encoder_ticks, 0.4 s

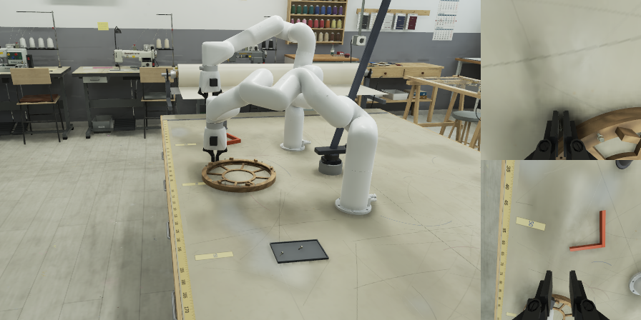R joints 27 -12 -39 126 -8 63 68, 469 -431 231, 0 0 -100, -97 -25 0, 24. L joints 30 53 28 78 -25 54 -44, 484 -167 25, -1 -3 -100, -96 28 0, 6. Camera 728 1462 645, -20 -91 -35, -98 21 2
2356,1913,1610,3486,1956,2766,2822,24,2385,2650,2364,2937,1762,2662,1551,6

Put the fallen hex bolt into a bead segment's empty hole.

2356,1913,1610,3486,1956,2766,2822,24,2389,2655,2367,2918,1761,2677,1533,0
